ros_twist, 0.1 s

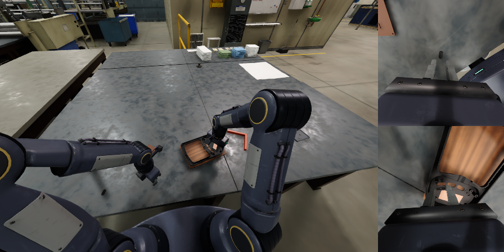R 449 -232 50, 0 1 -100, 77 64 0, 28. L 318 124 74, 0 0 -100, -73 -68 0, 24. Base. Head -9 46. Camera 52 -13 685, 68 -11 -72, -16 -99 0

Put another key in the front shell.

right_twist: {linear: {x: 0.013, y: -0.002, z: -0.038}, angular: {x: 0.00, y: 0.00, z: 0.00}}
right_gripper: {position: 0.024}
left_twist: {linear: {x: 0.000, y: 0.000, z: 0.000}, angular: {x: 0.00, y: 0.00, z: 0.00}}
left_gripper: {position: 0.024}
cmd_vel: {linear: {x: 0.000, y: 0.000}, angular: {z: 0.00}}
head: {pan: 0.00, tilt: 0.00}
